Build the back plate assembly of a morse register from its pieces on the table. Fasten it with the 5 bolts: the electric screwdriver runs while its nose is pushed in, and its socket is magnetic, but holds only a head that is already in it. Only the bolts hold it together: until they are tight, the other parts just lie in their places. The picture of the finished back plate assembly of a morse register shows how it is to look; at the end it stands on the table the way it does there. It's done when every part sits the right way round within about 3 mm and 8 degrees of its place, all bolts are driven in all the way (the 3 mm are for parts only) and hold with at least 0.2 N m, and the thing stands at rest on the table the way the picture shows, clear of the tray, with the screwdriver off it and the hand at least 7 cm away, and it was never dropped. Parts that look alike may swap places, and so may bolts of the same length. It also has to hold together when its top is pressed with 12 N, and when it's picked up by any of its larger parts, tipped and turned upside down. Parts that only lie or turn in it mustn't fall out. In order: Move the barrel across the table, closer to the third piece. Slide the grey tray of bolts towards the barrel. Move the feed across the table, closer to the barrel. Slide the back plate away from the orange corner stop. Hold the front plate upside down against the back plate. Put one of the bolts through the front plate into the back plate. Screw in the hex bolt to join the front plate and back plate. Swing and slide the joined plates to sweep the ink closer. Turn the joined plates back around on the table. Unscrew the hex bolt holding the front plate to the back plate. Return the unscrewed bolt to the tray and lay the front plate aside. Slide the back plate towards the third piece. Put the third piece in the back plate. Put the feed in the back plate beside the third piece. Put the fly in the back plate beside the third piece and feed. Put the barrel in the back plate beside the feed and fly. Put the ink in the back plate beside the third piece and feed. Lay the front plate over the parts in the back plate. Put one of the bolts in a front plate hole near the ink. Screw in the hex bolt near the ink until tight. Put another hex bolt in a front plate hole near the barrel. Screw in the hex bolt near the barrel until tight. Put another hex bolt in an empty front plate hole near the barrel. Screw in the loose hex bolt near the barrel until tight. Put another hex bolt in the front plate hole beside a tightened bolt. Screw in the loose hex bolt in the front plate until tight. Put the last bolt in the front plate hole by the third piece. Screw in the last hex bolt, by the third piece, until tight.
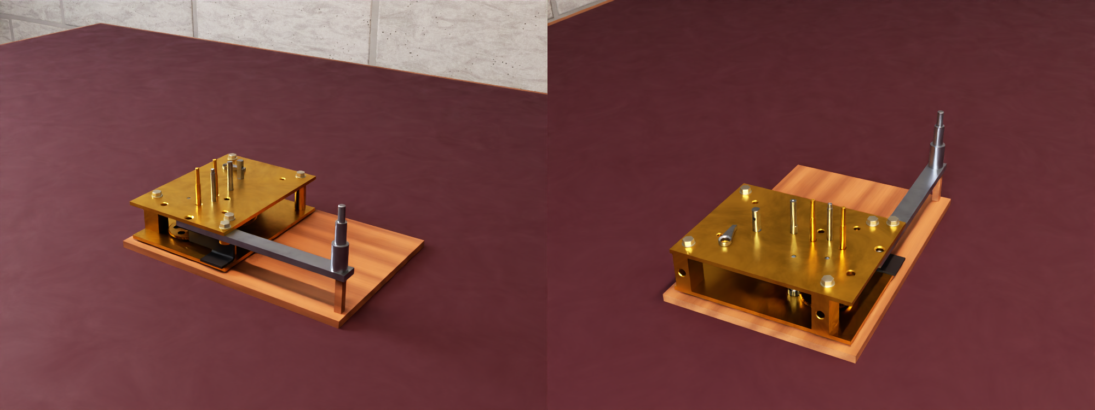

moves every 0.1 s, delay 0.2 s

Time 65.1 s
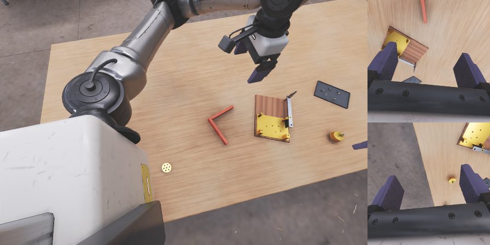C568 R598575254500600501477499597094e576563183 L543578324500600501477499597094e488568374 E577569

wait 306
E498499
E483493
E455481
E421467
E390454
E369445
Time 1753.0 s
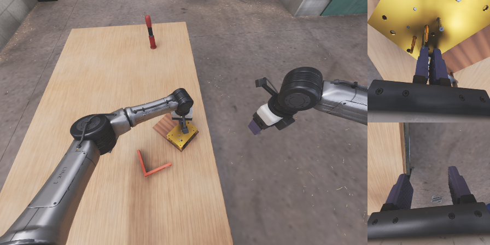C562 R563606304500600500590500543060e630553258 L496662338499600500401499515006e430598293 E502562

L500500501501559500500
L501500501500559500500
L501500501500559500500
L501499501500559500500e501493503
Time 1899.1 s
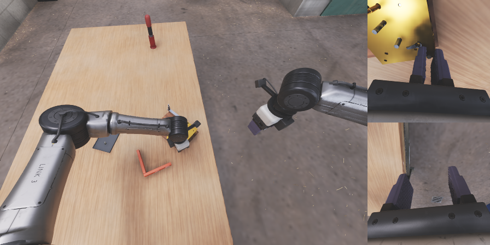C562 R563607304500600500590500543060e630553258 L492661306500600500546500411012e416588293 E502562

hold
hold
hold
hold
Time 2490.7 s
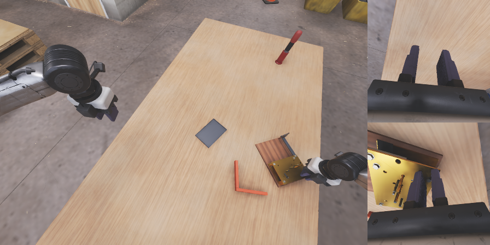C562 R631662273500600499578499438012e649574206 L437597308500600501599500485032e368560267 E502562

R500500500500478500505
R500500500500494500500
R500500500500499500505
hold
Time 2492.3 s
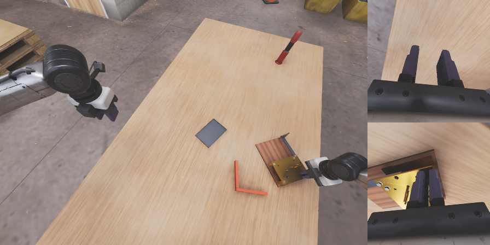C562 R631662273500600499508499400006e649574206 L437597308500600501599500485032e368560267 E502562

R500500500500555500500
R500500500500555500500
R500500500500556500500
R500500501500555500500
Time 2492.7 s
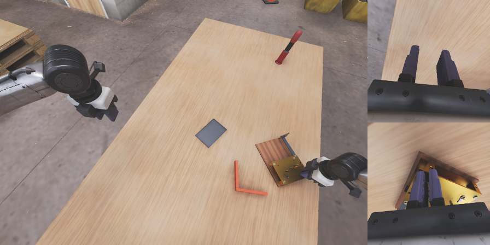C562 R630662273500600500433500426006e649574206 L437597308500600501599500485032e368560267 E502562

R500500501500555500500
R500500501500555500500
R500500501500556500500
R500500501501556500500
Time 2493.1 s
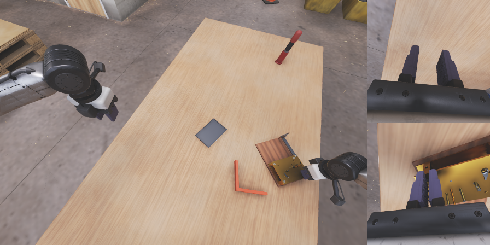C562 R630662273499600500400499499006e649574206 L437597308500600501599500485032e368560267 E502562

R500500501501555500500
R500500501500555500500
R500500500500555500500
R500499500501555500500
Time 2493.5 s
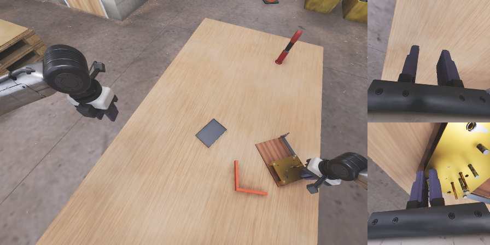C562 R630662273500600501431499572006e649574206 L437597308500600501599500485032e368560267 E502562

R500500500500556500500
R500500500500544500515
R500500500500521500505
hold
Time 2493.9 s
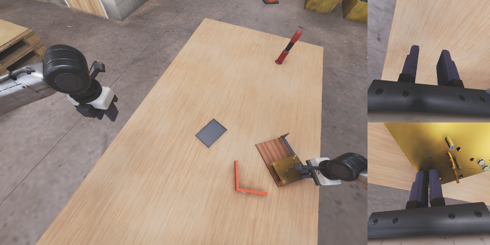C562 R630662273500600501506499600007e649574206 L437597308500600501599500485032e368560267 E502562

hold
R500500500500500500496
hold
hold
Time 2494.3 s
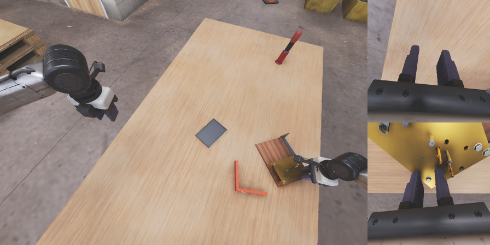C562 R630662274500600501525499597022e649574206 L437597308500600501599500485032e368560267 E502562

hold
R500500499500500500496
hold
R500500500500500500496
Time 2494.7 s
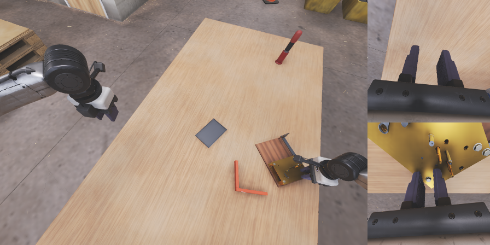C562 R630662274500600501525499597018e649574206 L437597308500600501599500485032e368560267 E502562

R500500500500500500505
hold
R500500500
hold
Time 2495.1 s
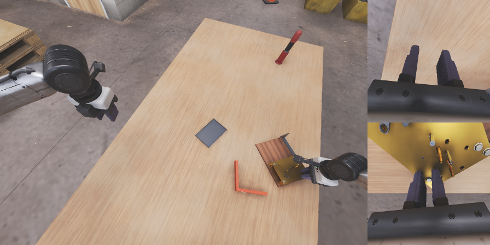C562 R630662273500600501525499597013e649574206 L437597308500600501599500485032e368560267 E502562

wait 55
R500500500500491500500
R500501500500471500500
R501501501500453500500
R500500501500446500500
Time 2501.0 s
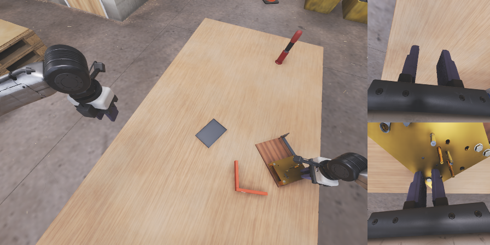C562 R630662273500600501520499598013e649574206 L437597308500600501599500485032e368560267 E502562

R500499500500445500500
R500500500500445500500
R500500500500453500487
R500500500500474500500
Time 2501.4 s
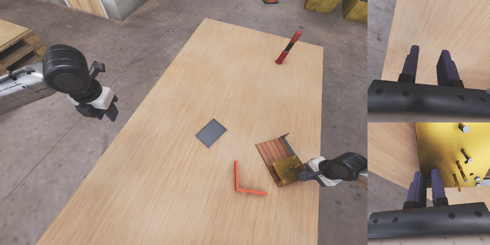C562 R630662273500600501449499586013e649574206 L437597308500600501599500485032e368560267 E502562

hold
hold
hold
hold
